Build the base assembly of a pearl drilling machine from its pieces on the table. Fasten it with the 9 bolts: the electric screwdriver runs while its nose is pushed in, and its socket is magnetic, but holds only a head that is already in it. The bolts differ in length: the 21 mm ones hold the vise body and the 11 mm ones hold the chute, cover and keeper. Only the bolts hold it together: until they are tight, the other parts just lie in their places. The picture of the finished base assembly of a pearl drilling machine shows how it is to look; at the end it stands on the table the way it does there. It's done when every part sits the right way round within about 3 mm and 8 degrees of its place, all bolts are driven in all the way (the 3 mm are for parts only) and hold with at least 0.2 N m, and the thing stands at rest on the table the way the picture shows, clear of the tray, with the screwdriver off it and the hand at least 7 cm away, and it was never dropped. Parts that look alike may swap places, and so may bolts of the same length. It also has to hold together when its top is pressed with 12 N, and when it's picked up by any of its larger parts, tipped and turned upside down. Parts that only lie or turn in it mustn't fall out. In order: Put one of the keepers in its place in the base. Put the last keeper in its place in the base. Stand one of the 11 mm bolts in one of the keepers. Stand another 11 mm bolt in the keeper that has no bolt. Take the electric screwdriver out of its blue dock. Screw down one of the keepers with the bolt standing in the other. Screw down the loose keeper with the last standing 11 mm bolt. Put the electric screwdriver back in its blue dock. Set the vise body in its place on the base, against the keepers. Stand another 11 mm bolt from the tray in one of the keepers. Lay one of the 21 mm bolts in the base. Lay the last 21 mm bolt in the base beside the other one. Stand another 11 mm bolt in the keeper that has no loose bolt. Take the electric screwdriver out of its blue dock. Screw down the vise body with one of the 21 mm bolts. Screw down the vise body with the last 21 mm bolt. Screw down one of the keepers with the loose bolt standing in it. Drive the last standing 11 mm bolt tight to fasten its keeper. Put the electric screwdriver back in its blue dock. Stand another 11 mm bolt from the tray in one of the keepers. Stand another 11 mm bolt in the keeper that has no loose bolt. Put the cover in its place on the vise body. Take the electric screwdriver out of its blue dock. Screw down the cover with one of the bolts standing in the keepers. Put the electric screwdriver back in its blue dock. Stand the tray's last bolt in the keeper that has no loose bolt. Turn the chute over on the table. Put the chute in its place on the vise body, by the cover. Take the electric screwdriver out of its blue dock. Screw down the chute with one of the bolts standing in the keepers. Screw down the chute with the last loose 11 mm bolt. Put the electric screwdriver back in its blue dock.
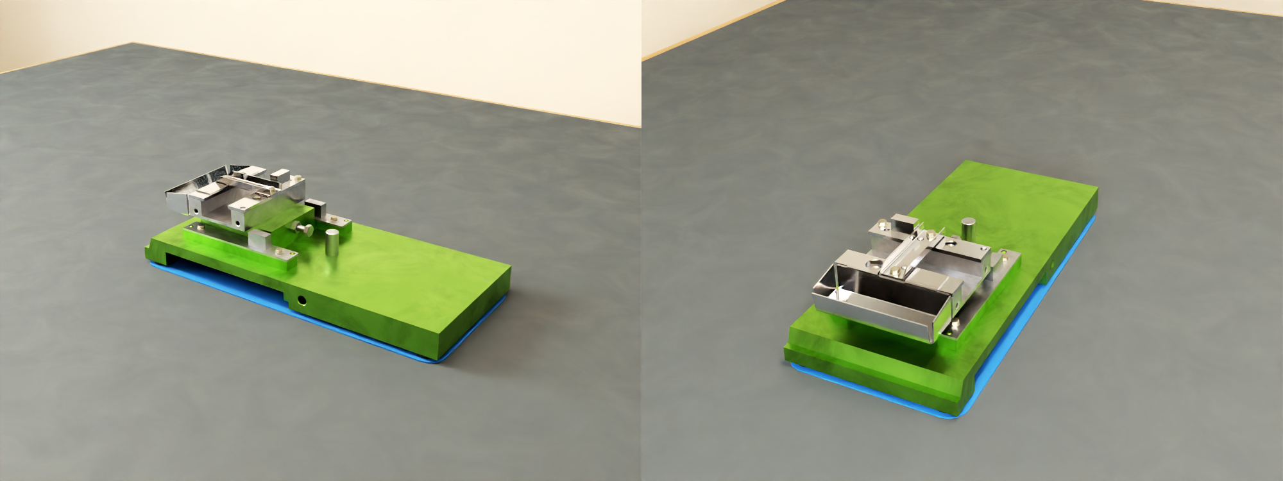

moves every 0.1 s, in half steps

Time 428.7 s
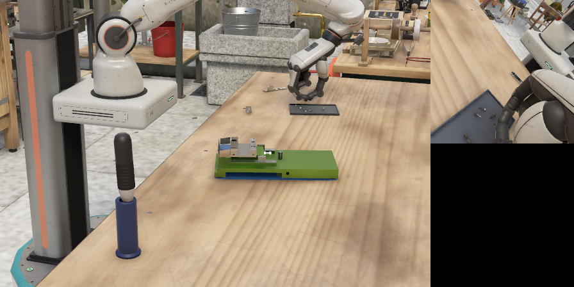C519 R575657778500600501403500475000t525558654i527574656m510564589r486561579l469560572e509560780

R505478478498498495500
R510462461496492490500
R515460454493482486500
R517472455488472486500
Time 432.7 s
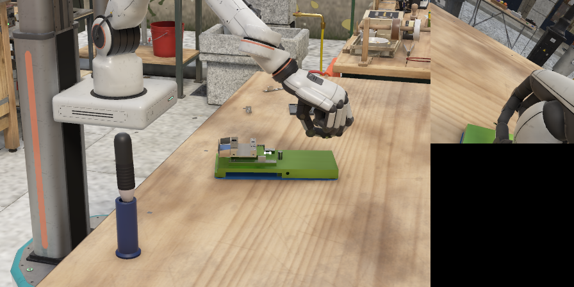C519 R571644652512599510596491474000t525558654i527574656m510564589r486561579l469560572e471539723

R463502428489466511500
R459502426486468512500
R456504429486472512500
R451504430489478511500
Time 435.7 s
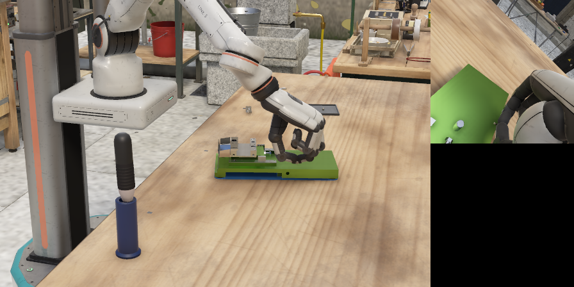C519 R551654635499600499600501500000t525558654i527573656m510564589r486561579l469560572e468549711

R495516507
hold
hold
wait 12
R499500502t501506496
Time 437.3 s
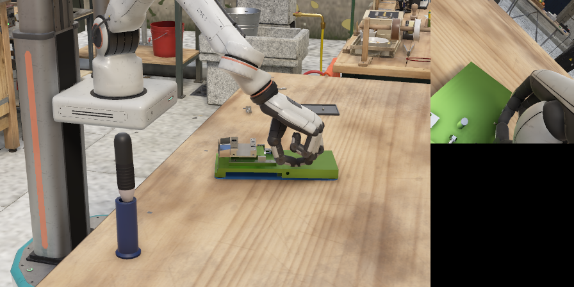C519 R551655635499600499600501500000t525558654i527573656m510564589r486561579l469560572e468549711

R499502502
R497504503
R497504503
R497502501
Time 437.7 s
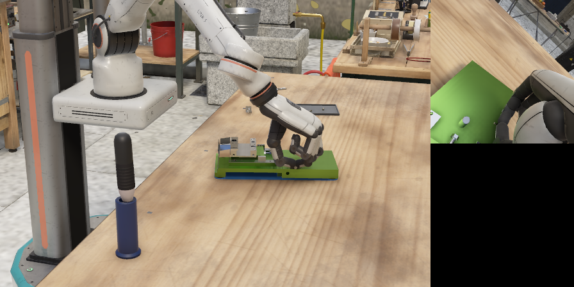C519 R551657635499600499600501500000t525558654i527573656m510564589r486561579l469560572e468549711

R499502502
R499504502
R499498502
Rt500503499i500499500m500500501r500500501
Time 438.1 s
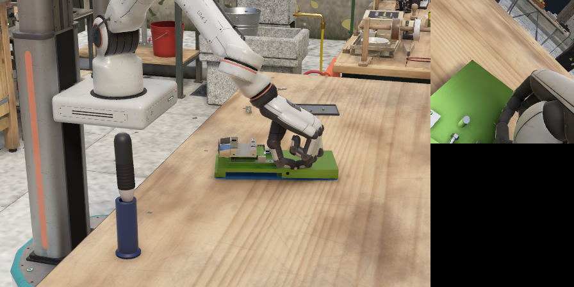C519 R551657635499600499600501500000t525558654i527573656m510564589r486561579l469560572e469549710

Ri500498500m500499503r500499502l501499502
Rm500499505r500499503l501498503
Rr500499503l501498503
Rm499500503
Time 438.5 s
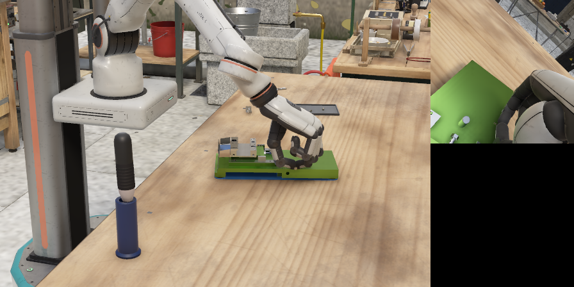C519 R551657635499600499600501500000t525558654i527573656m510563593r486560583l469558575e469549710

Rr500499502l501500501
hold
Rm500500501
Rl500500501
hold
Rm500500501
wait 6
R498496504
hold
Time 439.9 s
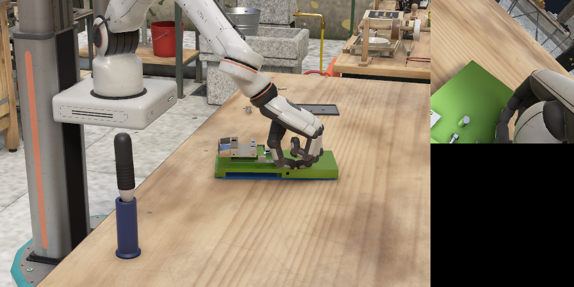C519 R551657635499600499600501500000t525558655i527573657m509562595r486559585l469558577e468549711

hold
Rt500504498
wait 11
Rt500503498
Rt500501499i500499499
Rt500499500i500501500
hold
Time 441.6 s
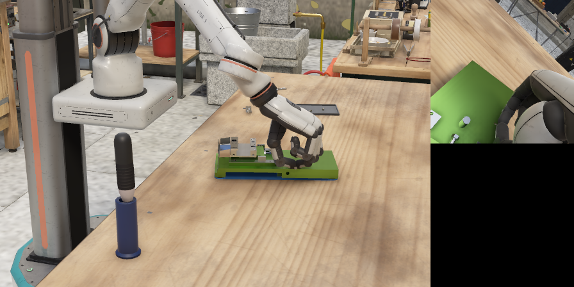C519 R551657636499600499600501500000t525558654i527574656m509562595r486559585l469558577e468549711

Rt500498500i500502500
Rt500495500i499506500m500500503r500499503l500499502
Rt500493500i499508500
Rm500501505l500500502
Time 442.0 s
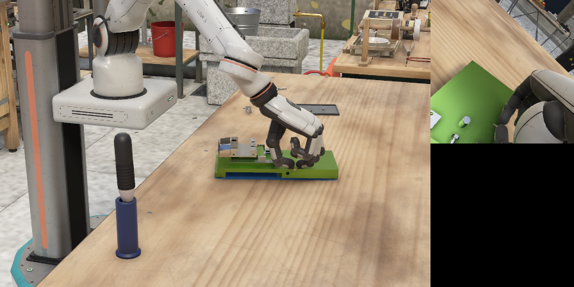C519 R551657636499600499600501500000t524553655i526580657m509563598r486558587l469557579e468549711

Rm500500503r500500503l500500502
Rm500500503l500500502
Rm500500503r500500503l500500502
Rm500500503r500500503l501500502
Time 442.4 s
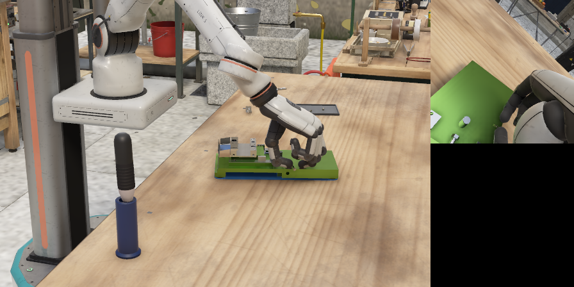C519 R551657636499600499600501500002t524550655i526583657m509563602r486558590l469557581e468549711

Rm500500503r500500503l501500502
Rl501500502
Rm500499502r500499502l500499502
hold
Rl500499501
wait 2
